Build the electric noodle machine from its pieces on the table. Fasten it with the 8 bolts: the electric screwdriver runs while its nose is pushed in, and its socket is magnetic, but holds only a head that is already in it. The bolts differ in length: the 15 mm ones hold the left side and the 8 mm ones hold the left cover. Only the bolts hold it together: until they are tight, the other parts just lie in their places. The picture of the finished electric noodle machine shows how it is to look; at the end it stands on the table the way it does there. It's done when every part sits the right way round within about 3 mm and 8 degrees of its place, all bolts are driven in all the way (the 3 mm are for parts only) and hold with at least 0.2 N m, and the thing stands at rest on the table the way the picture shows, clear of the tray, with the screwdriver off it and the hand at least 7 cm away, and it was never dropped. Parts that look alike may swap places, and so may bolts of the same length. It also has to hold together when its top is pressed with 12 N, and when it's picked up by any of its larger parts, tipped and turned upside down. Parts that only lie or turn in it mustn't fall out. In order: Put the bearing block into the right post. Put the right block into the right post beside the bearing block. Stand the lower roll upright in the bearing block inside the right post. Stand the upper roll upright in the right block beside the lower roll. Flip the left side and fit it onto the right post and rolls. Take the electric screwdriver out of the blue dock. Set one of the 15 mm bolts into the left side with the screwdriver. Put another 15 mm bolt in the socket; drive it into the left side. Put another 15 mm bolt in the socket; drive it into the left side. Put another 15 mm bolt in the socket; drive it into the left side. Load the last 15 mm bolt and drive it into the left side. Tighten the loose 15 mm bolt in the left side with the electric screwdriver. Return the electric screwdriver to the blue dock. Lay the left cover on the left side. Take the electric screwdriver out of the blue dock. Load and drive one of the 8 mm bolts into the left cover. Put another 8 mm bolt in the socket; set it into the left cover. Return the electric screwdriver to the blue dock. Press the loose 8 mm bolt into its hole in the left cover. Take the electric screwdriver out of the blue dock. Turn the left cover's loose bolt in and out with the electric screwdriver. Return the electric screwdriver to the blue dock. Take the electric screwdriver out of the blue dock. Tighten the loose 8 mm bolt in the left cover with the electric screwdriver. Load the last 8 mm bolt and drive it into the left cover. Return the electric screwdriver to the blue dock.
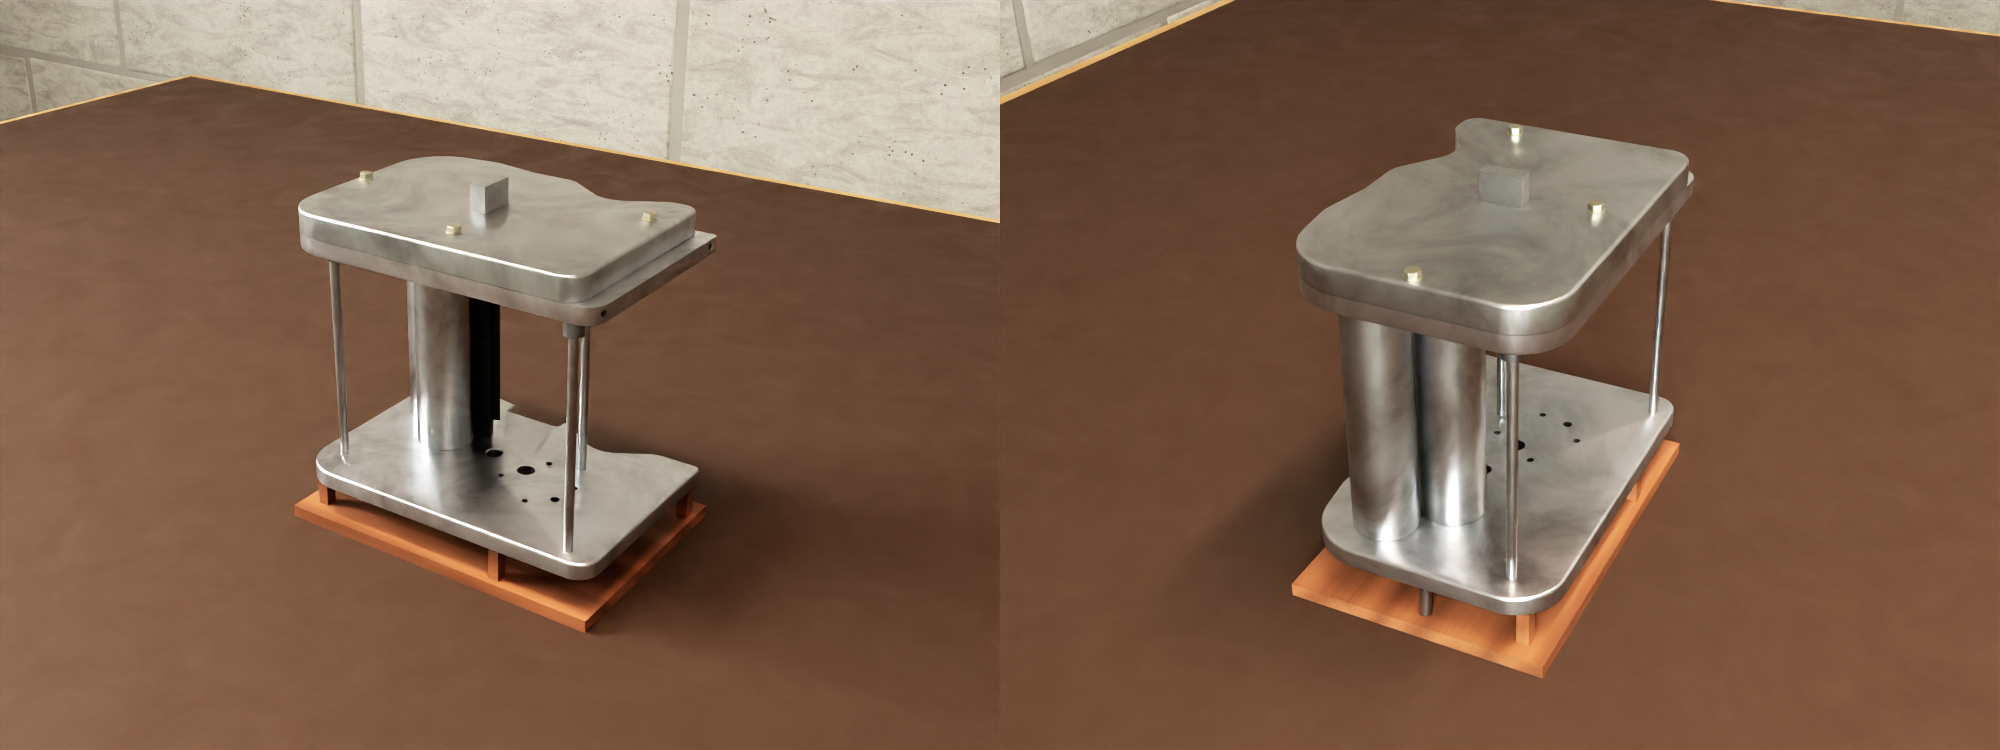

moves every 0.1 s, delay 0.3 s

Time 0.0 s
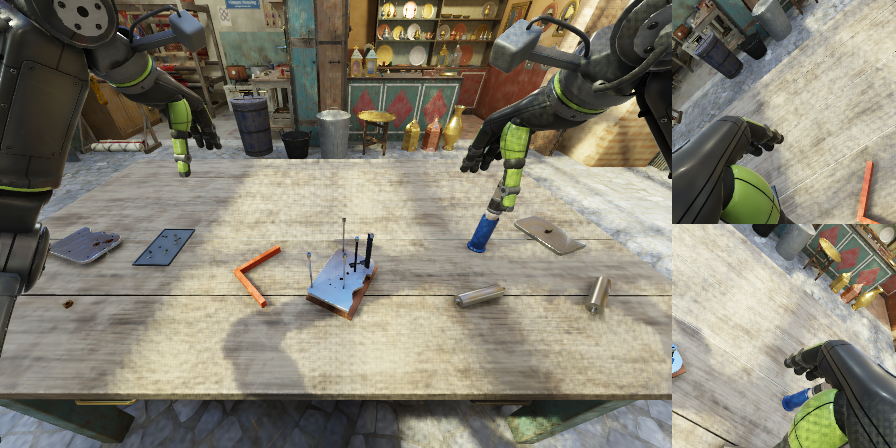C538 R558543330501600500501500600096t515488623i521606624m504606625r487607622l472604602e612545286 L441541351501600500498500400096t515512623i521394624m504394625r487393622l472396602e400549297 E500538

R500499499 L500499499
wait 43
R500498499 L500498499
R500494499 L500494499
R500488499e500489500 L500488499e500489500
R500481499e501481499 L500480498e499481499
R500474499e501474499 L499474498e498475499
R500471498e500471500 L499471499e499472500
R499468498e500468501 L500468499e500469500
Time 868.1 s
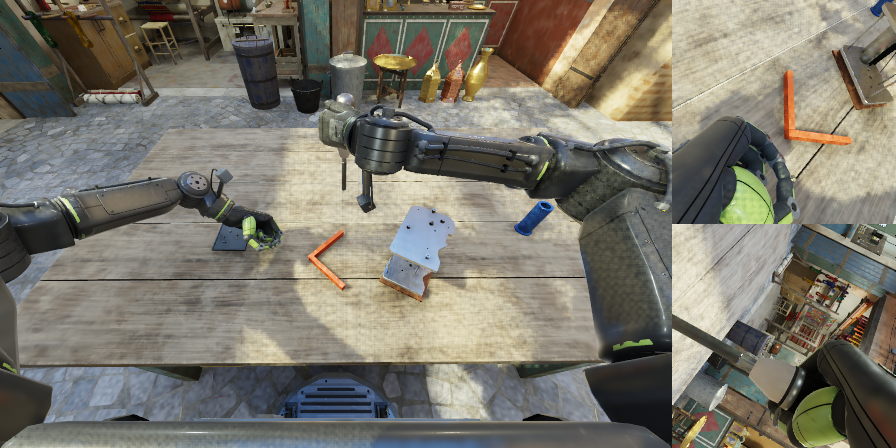C550 R508565372536530588407509535000t515542623i521548624m504546622r488547622l473589609e587549308 L461623333548551429444455430000t519461606i520449608m507455563r490457556l478458551e387559290 E500550

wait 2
L500499499499499501500
L499498498498496502500
L499496498497493503500
L499496499497492503500
L499496500497492503500
L498497500497492503500
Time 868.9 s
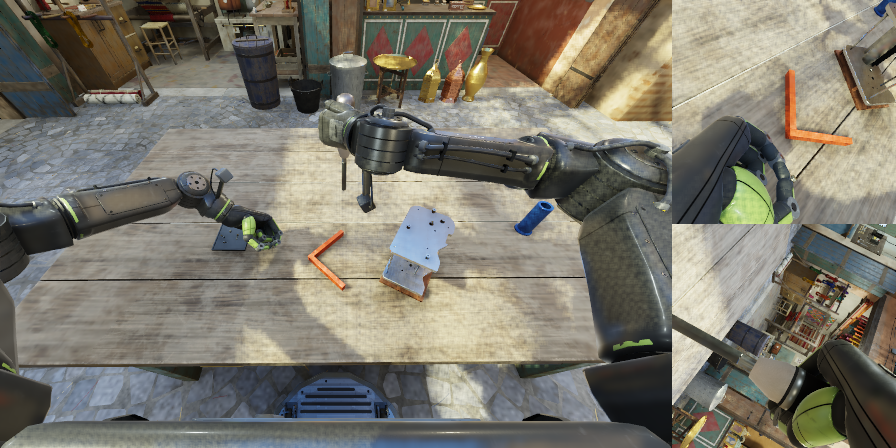C550 R508565372536530588407509535000t515542623i521548624m504546622r488547622l473589609e587549308 L461622333549551429447454429000t519461606i520449608m507455563r490457556l478458551e387559290 E500550

L498497500496492503500
L499497500496492503500
L499496501497492503500
L499496500497493503500e499492499
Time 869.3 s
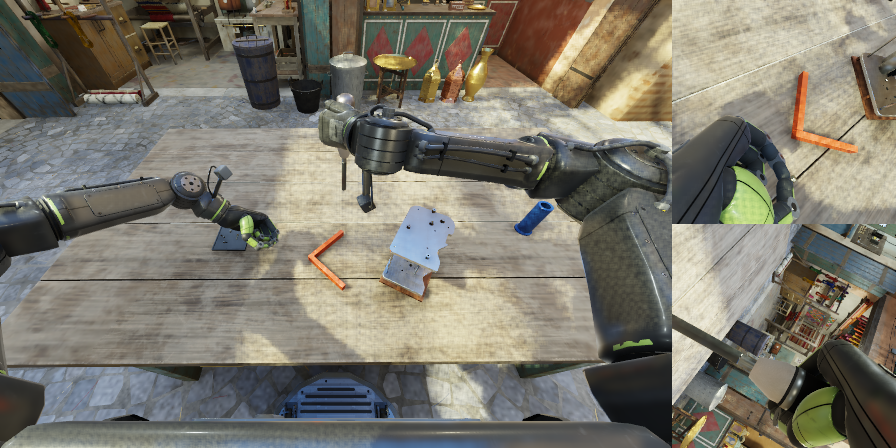C550 R508565372536530588407509535000t515542623i521548624m504546622r488547622l473589609e587549308 L460621333555550433457448426000t519461606i520449608m507455563r490457556l478458551e385557288 E500550

L499497501497493502500
L499498500498494502500
L500499499498495502500
L501497500499497501500
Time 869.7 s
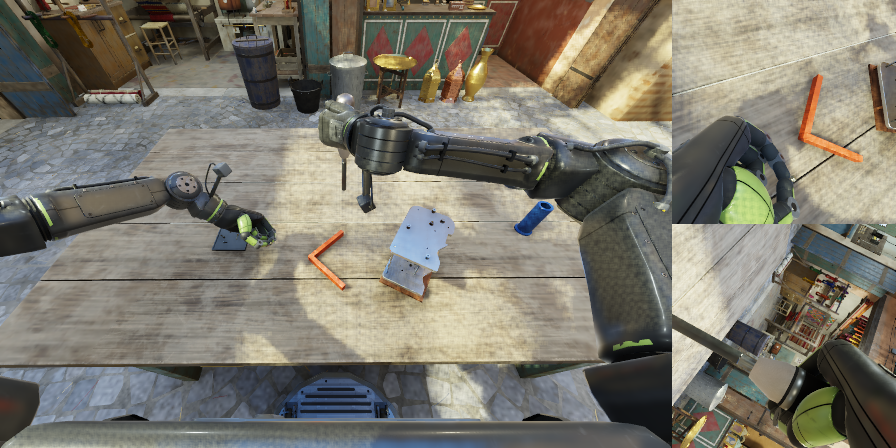C550 R508565372536530588407509535000t515542623i521548624m504546622r488547622l473589609e587549308 L459620334561549437468442425000t519461606i520449608m507455563r490457556l478458551e383554286 E500550

L501498499499498501500
hold
hold
hold
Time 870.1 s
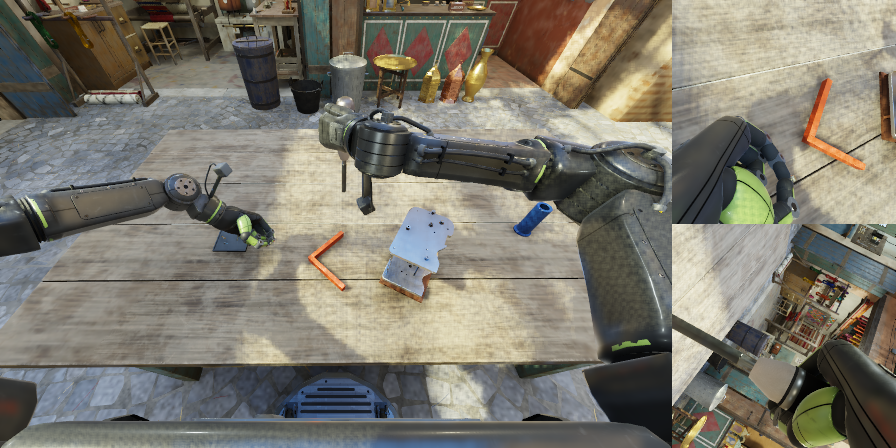C550 R508566372536530588407509535000t515542623i521548624m504546622r488547622l473589609e587550308 L459621334564548440475440424000t519461606i520449608m507455563r490457556l478458551e383554286 E500550

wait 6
R501500497500500502500
R501503495499501504500
R501507491498503507500
R501511488498505510500
R501515485498506514500
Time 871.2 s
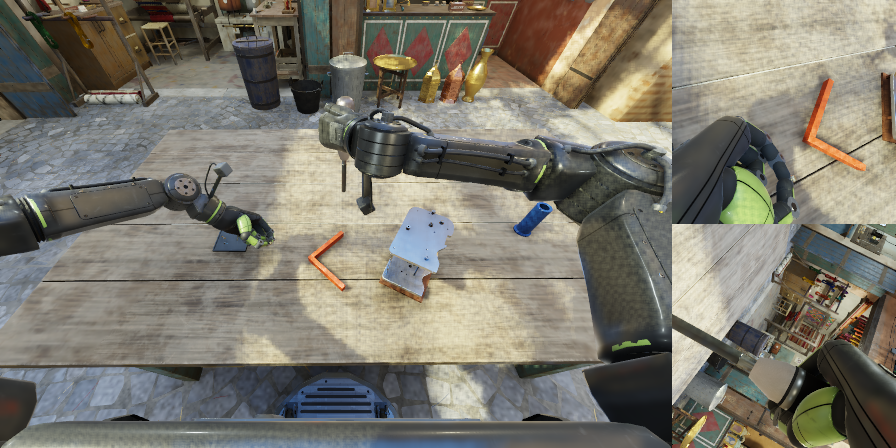C550 R508566372536530588407508535000t515542623i521548624m504546622r488547622l473589609e587550308 L459621334565548441476439424000t519461606i520449608m507455563r490457556l478458551e383553286 E500550

R501518482498507516500
R502519482498507516500
R501520482498507516500
R501520483497507516500
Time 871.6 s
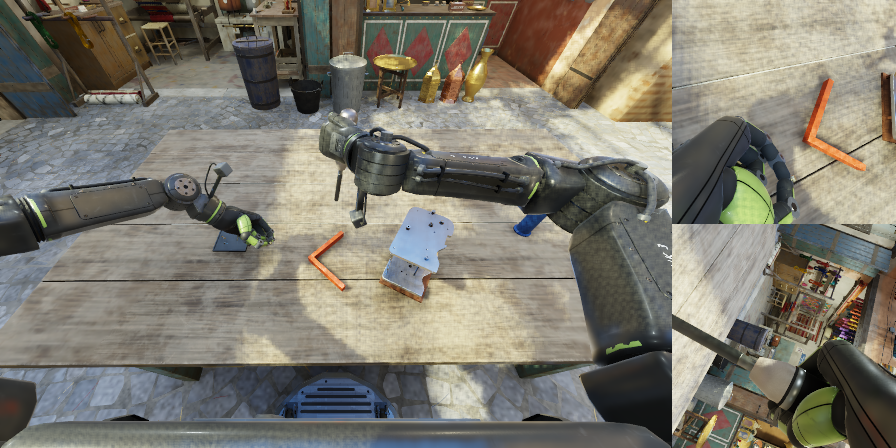C550 R507572368536537585409496540000t515542623i521548624m504546622r488547622l473589609e588556307 L459621334565548441476439424000t519461606i520449608m507455563r490457556l478458551e383553286 E500550

R499520482497507516500
R499520482498507516500e496524495
R499521482498507516500
R500521481497507516500
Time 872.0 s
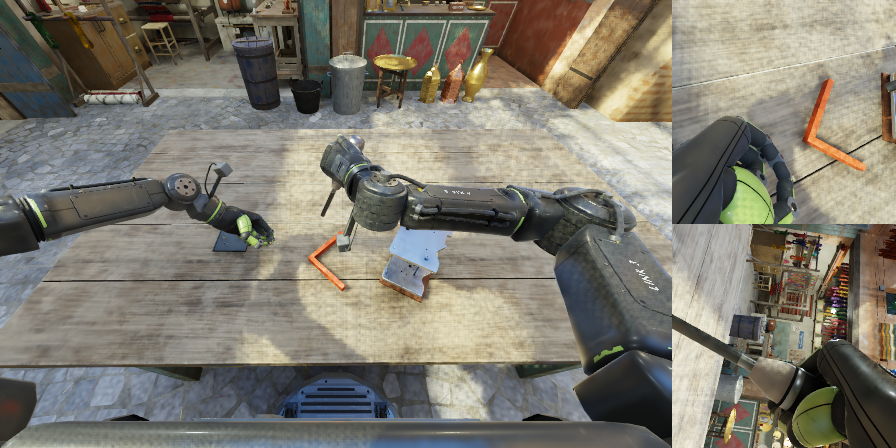C550 R507581360534548580417476550000t515542623i521548624m504546622r488547622l473589609e588568305 L459621334565548441476439424000t519461606i520449608m507455563r490457556l478458551e383553286 E500550

R501520480497507516500
R501519481497508516500
R500518482497508516500
R500518482498507516500
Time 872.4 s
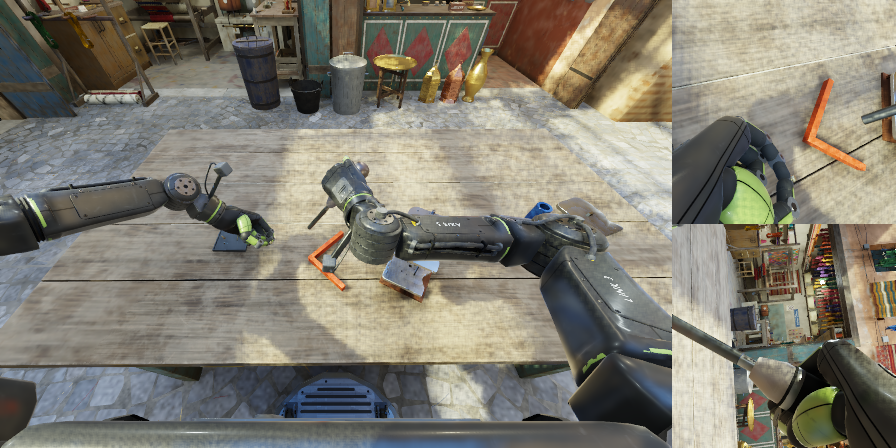C550 R507591353530559575430460559000t515542623i521548624m504546622r488547622l473589609e587579302 L459621334565548441476439424000t519461606i520449608m507455563r490457556l478458551e383553286 E500550

R501519482498507516500e499522486
R501519482497507516500
R500519483498507516500
R501521483498507516500
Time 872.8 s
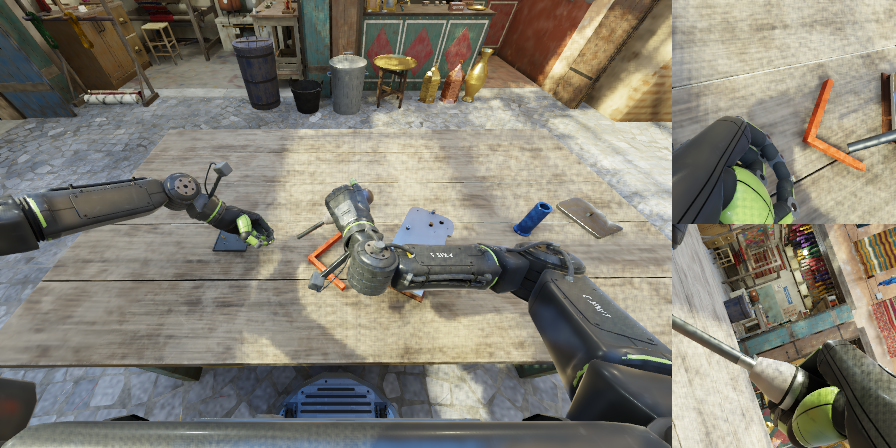C550 R506600345522567570448447567000t515542623i521548624m504546622r488547622l473589609e585590297 L459621334565548441476439424000t519461606i520449608m507455563r490457556l478458551e383553286 E500550

R502521482497507516500
R502521483497506515500e500518483
R501520486498506513500t508523489
R498517490499505510500
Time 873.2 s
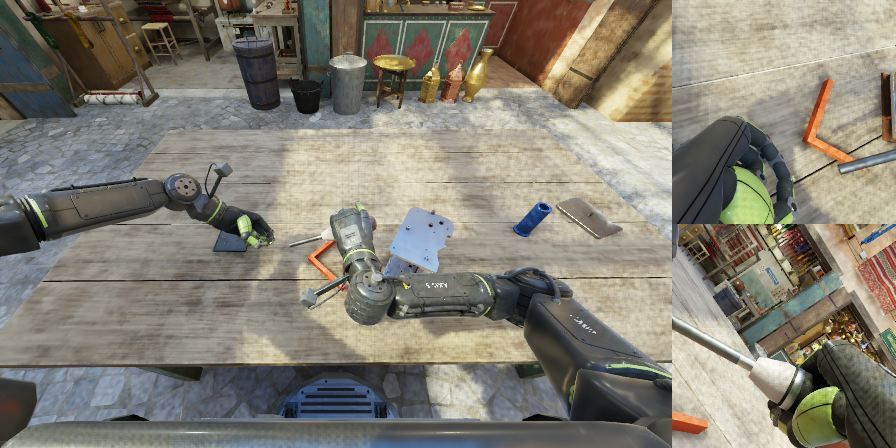C550 R506609338513574567470439573000t515542623i521548624m504546622r488547622l473589609e584601290 L459621334565548441476439424000t519461606i520449608m507455563r490457556l478458551e383554286 E500550

R495514492499503506500
R495510495499501503500
R496507498t508523490i497474485
R497505499
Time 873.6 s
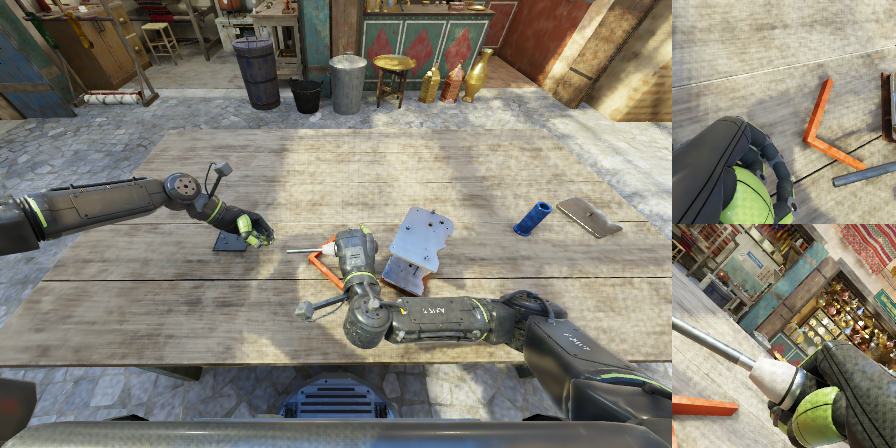C550 R505618332503577564488437577000t515542622i521548624m504546622r488547622l473589609e584608283 L459621334564548441476439424000t519461606i520449608m507455563r490457556l478458551e383553286 E500550

R498503499
hold
hold
hold
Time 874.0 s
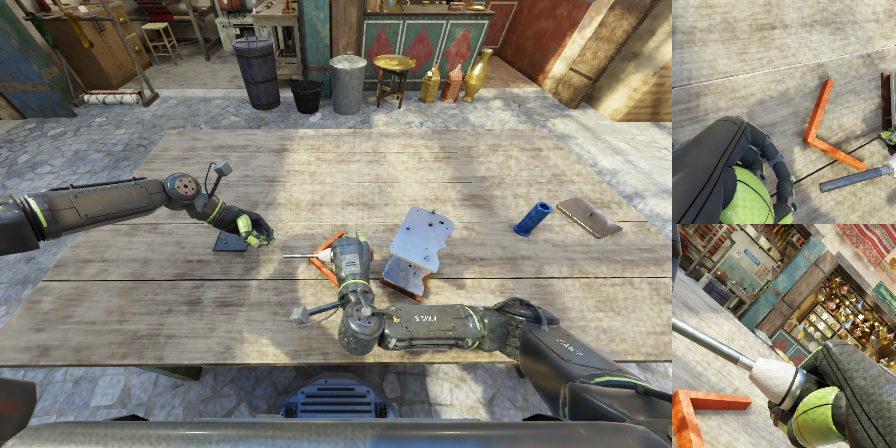C550 R503622332502577563491437577000t515542623i521548625m504546622r488547622l473589609e582610281 L459621334565548441476439424000t519461606i520449608m507455563r490457556l478458551e383553286 E500550

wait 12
R500498498
hold
hold
hold
hold
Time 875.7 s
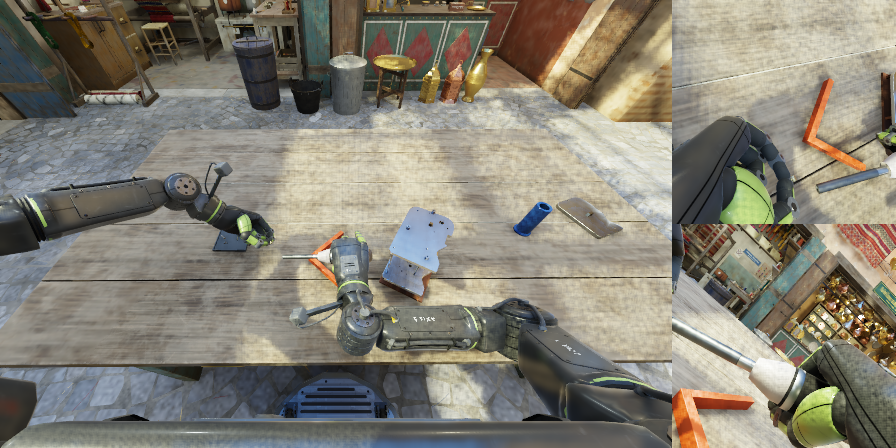C550 R503623332502577563490437577000t515542623i521548625m504546622r488547622l473589609e582610281 L459621334565548441476439424000t519461606i520449608m507455563r490457556l478458551e383553286 E500550

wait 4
L501500498
L503502496
L505506493
L507508492
L509509492
L509508492
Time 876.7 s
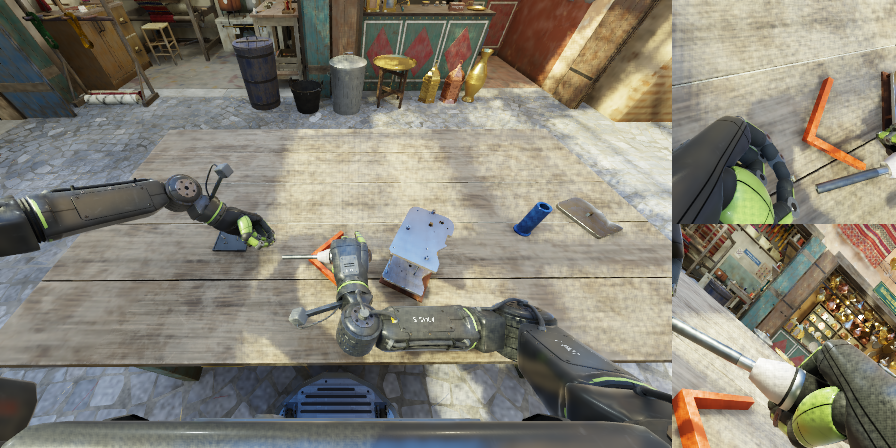C550 R503623331502577563490437577000t515542623i521548625m504546622r488547622l473589609e581610281 L460622334565548441476439424000t519461606i520449608m507455563r490457556l478458551e383554286 E500550

L508506492
L507503494
L505501496
hold
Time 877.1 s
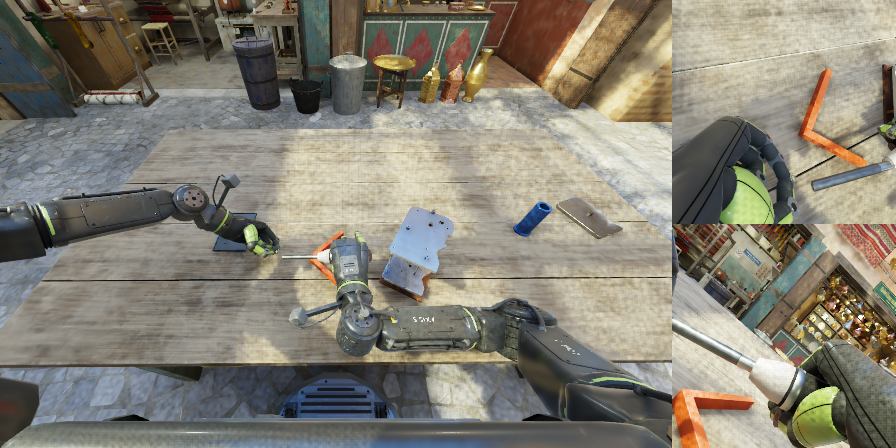C550 R503623331502577563490437577000t515542623i521548625m504546622r488547622l473589609e581610281 L463626330564548441476439425000t519461606i520449608m507455563r490457556l478458551e383555286 E500550

L502499499
hold
hold
hold
hold
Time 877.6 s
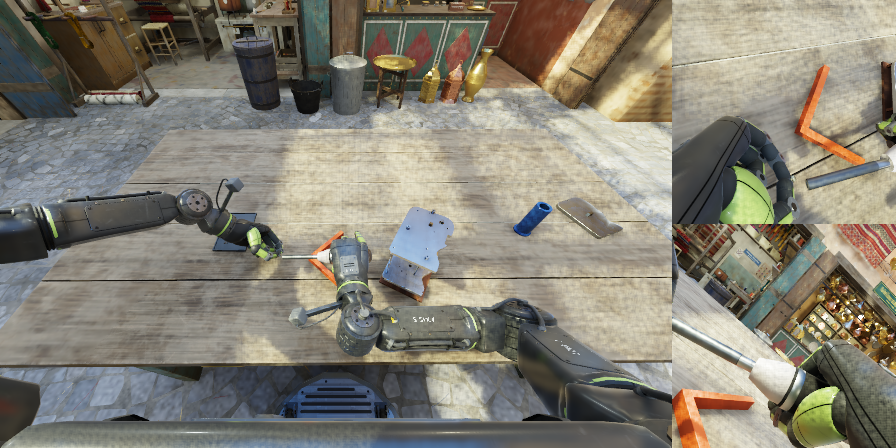C550 R503623331502577563490437577000t515542623i521548625m504546622r488547622l473589609e581610281 L464627329564548441476439424000t519461606i520449608m507455563r490457556l478458551e383556287 E500550

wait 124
L501498498
hold
L500498497
L500497496500499499500
L500497496
L500498496500499500500
L500498496500499500500
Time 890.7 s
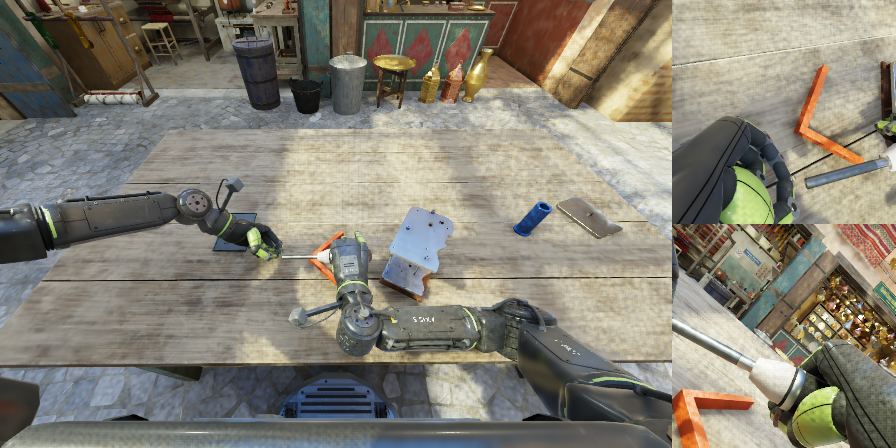C550 R503623331502577563490437577000t515542623i521548625m504546622r488547622l473589609e581610281 L464627329564548441476439424000t519461606i520449608m507455563r490457556l478458551e383556286 E500550

hold
hold
hold
hold
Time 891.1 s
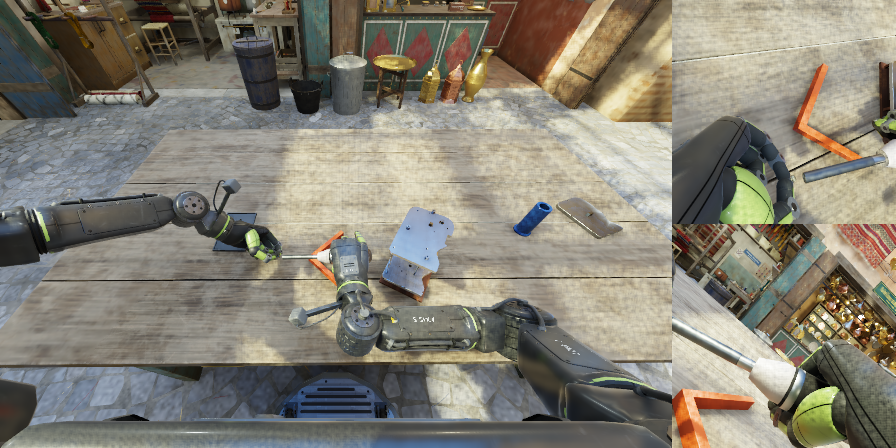C550 R503623331502577563490437577000t515542623i521548625m504546622r488547622l473589609e581610281 L464626328566548442477439424000t519461606i520449608m507455563r490457556l478458551e382555285 E500550

L501499498
hold
hold
hold
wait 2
